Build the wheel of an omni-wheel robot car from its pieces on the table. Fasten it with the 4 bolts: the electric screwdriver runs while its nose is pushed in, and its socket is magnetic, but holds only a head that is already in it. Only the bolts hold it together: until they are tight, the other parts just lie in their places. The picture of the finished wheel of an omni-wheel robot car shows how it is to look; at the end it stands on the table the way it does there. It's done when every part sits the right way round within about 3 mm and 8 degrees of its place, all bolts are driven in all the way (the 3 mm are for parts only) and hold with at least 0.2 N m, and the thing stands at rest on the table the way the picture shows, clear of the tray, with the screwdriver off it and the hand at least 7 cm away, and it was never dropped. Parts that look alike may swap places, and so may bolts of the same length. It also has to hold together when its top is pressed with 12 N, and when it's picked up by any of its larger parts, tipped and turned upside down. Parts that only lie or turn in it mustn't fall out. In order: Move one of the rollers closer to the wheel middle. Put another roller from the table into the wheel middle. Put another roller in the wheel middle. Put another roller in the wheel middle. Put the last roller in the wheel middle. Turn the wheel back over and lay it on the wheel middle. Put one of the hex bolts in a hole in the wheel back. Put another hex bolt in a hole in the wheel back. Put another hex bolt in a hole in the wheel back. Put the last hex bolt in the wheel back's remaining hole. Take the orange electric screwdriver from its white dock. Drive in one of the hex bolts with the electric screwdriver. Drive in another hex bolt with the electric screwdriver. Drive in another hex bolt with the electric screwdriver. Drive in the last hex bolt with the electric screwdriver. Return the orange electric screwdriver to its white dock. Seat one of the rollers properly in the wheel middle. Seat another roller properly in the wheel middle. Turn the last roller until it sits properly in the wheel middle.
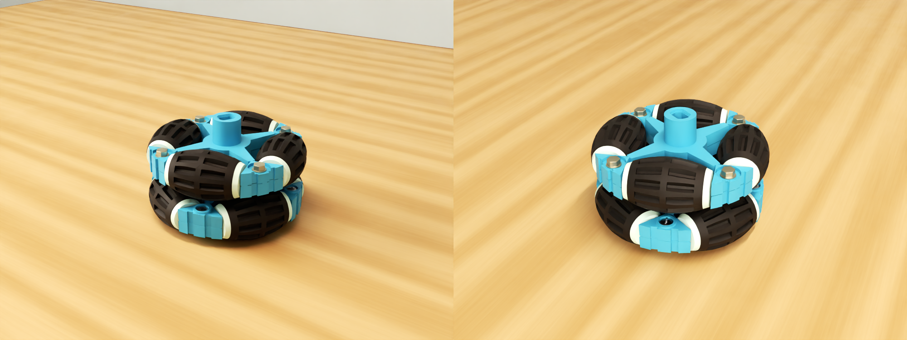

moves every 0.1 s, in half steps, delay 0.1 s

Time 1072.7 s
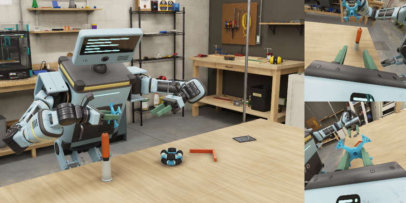C512 R459599627580516558557511419034e354625626 L498604656419534453452507588048e554600757

R559492545500500476500 L450462460486486542500
R547496536500500485500 L454476466489492530500
R538498528501500492500 L464490473493496516500
R523498517 L477498483
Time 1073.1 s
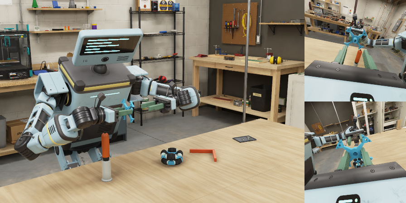C512 R472597638581502559559501419034e365633628 L488596648418503443443500582048e551609753

R508500508 L490500493
R501500503
hold
hold
